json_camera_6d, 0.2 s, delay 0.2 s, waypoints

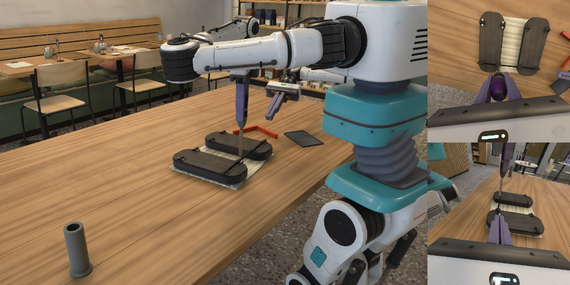R 206 -98 1308, -45 73 -51, -86 -21 47, 2. L 85 -84 1089, -1 92 40, 31 -38 87, 32. Base. Camera 565, 0 -92 -40
{"right": {"position": [0.206, -0.098, 1.308], "rotation": [-0.239, -0.650, -0.721, -0.858, -0.206, 0.471], "gripper": 0.002}, "left": {"position": [0.085, -0.084, 1.089], "rotation": [-0.951, -0.131, 0.281, 0.310, -0.379, 0.872], "gripper": 0.032}, "base": [0.000, 0.000, 0.000]}

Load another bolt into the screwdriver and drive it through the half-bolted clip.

{"right": {"position": [0.136, -0.056, 1.267], "rotation": [-0.345, -0.702, -0.622, -0.640, -0.309, 0.704], "gripper": 0.000}, "left": {"position": [0.085, -0.085, 1.088], "rotation": [-0.951, -0.136, 0.278, 0.309, -0.379, 0.872], "gripper": 0.000}, "base": [0.000, 0.000, 0.000]}
